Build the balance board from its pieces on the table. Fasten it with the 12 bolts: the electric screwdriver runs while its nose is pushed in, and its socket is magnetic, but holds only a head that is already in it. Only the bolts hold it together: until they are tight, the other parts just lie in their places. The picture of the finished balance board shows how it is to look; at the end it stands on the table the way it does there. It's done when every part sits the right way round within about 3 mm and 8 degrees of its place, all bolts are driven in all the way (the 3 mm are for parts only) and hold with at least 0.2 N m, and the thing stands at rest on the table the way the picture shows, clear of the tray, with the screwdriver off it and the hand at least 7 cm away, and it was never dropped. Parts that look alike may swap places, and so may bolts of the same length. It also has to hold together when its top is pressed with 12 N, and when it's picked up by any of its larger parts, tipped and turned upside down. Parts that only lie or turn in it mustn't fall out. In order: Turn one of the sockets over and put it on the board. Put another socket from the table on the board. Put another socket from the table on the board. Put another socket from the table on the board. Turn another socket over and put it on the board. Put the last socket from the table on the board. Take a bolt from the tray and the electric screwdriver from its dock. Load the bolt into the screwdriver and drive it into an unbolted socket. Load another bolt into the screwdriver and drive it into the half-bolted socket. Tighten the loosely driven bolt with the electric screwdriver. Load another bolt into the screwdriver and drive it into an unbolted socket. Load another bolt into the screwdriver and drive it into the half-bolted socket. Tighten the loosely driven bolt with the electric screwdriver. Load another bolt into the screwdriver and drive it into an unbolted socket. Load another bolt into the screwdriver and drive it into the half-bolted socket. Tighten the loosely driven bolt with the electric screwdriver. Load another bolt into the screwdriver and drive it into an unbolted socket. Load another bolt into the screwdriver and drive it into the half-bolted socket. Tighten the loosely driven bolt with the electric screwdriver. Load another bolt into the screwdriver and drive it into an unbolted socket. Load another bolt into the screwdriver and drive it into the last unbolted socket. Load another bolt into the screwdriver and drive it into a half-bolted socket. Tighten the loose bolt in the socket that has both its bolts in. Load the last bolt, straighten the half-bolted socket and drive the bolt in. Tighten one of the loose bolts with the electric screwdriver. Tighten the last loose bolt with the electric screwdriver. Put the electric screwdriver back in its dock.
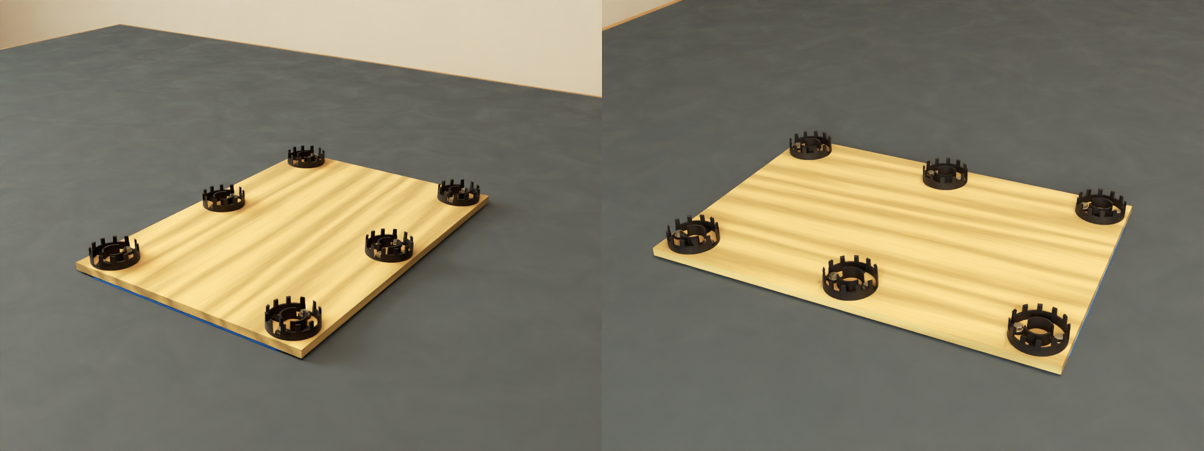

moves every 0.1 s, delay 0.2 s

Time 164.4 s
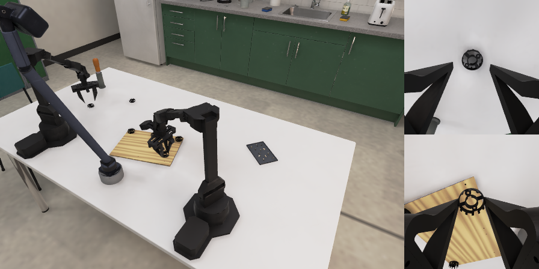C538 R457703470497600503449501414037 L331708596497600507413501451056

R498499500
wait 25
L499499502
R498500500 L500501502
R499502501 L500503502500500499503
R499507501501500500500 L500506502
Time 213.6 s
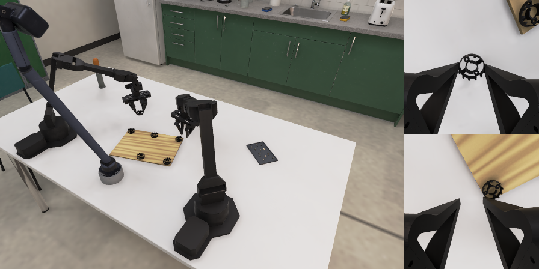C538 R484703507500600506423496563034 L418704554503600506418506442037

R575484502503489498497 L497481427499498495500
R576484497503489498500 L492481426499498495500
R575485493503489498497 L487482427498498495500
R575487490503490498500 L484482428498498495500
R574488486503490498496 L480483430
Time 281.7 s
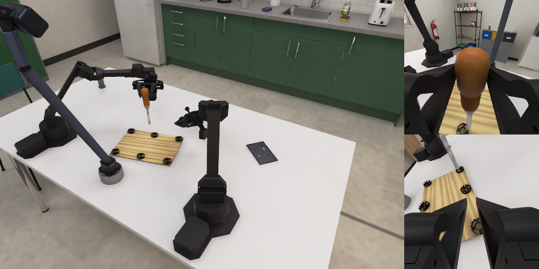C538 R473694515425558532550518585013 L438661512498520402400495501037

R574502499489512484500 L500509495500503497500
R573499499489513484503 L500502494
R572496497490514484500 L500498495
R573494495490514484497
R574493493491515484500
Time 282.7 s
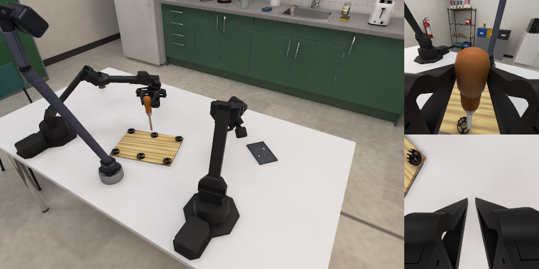C538 R528703508466592521584520550011 L438670512493520402400494506037

R571485483493518483503
R569486482494518483500
R565489480494517484496
R559496480494516486500
R550504481494514488500
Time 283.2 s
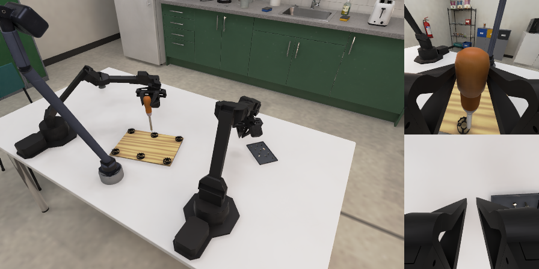C538 R554703500489599512596508526014 L438670512493520402400494506037

R538512483495511491500
R526516487496508493500
R516517492
R509516495
R506513499
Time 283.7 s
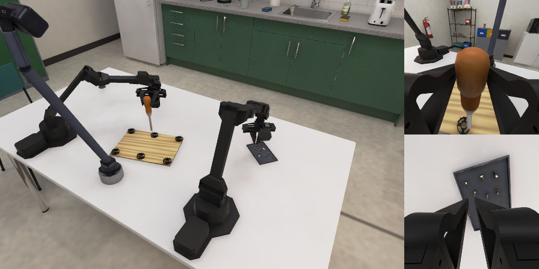C538 R570708492504600503599496510009 L438670512493520402400494506037

R505508500
hold
hold
hold
hold
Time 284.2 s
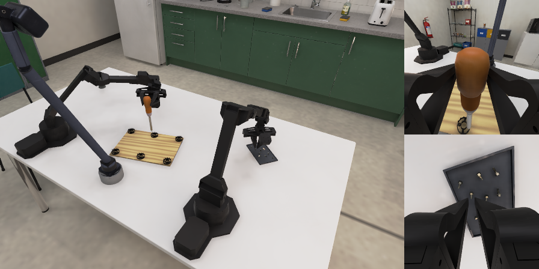C538 R571712492504600503599496510009 L438670512493520402400494506037

hold
hold
hold
hold
hold
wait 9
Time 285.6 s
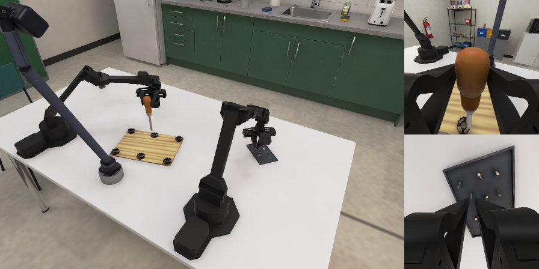C538 R571712492504600503599496510009 L438671512493520402400494506037

hold
hold
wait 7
R503497500
hold
hold
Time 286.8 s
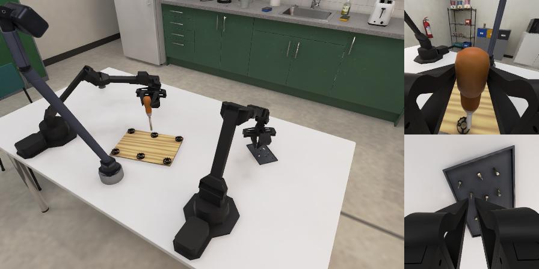C538 R571712492504600503599496510009 L438671512493520402400494506037

hold
hold
hold
hold
hold
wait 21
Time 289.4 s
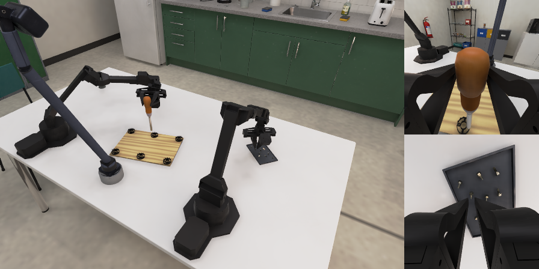C538 R571712491504600503599496510009 L438671512493520402400494506037

hold
hold
hold
hold
hold
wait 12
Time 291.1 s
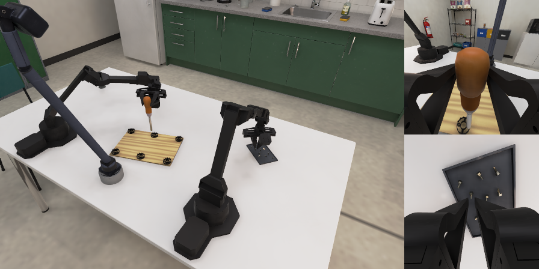C538 R571712491504600502599496510009 L438671512493520402400494506037

hold
hold
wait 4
L500491497
L500494495
L500497494
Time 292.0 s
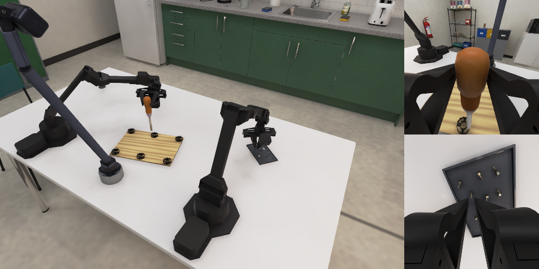C538 R571712491504600502599496510009 L438671512493520402400494506037

L500499493
R503499500 L500500492
R503503499 L501500493
R503506499 L501500494
R503506500 L501498496
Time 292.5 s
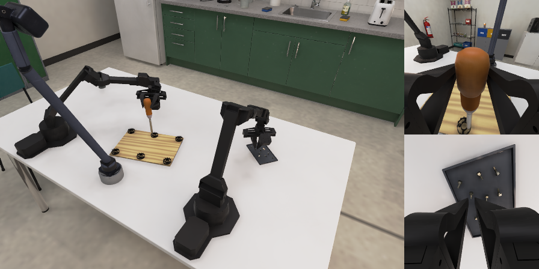C538 R571713491504600503599496510009 L438674510493520402400495506037

R503504500 L500496497
R503501501 L500494498
R503500501 L499494499
hold
hold
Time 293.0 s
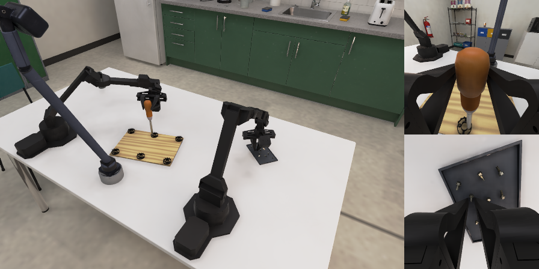C538 R571716491504600503599496510009 L438675510493520402400495506037

hold
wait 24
R502498501501501499491 L500493498
L502489498
L503485497
R502498500 L502483499
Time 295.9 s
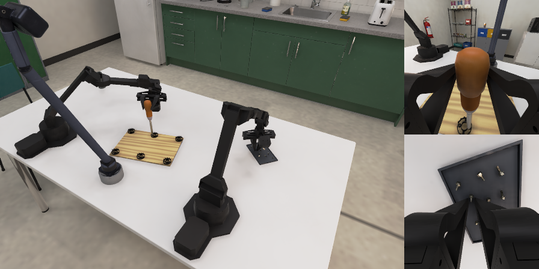C538 R571716491504600503599496510005 L438675510493519402400495506037

L499482501
hold
L499483502
L499485502
L499487502
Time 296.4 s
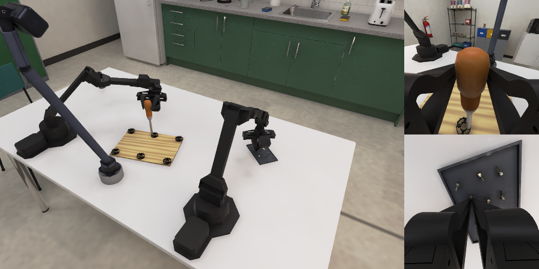C538 R571716491504600503599496510002 L438675510492519402400493507037

L500488502
L500489501
L500490501
hold
hold
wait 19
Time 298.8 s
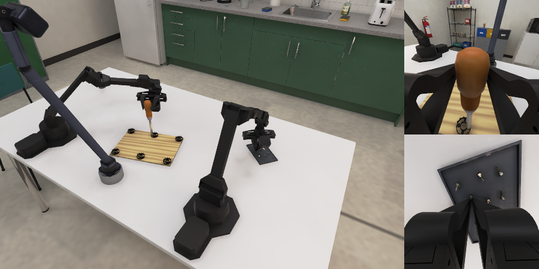C538 R571716491504600503599495510002 L438675510492520402400494507037

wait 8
L500489502
L499489502
L499490502
L500492502
L500492502
L500492501
hold
L501491501
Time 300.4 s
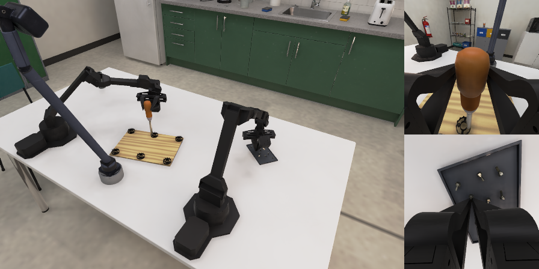C538 R571716491504600503599495510002 L438676510492520402400494507037

hold
L501491501
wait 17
L501490500
L502486499
L502483499
L500482500
L499482502
L498482502499500496500
